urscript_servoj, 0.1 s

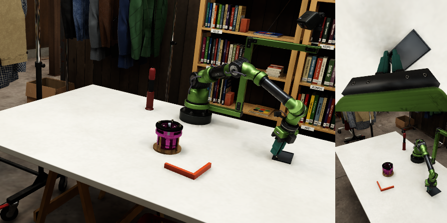R joints -54 60 22 57 -46 98 -14, 216 460 33, -16 -24 -96, -83 55 0, 11. Camera 1676 620 633, -86 -40 -32, -45 89 9
servoj([-0.9361, 1.0534, 0.3793, 1.0023, -0.7980, 1.7095, -0.2442])
rq_move(225)

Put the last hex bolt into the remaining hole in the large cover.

servoj([-0.9369, 1.0736, 0.3781, 0.9916, -0.7963, 1.7063, -0.2467])
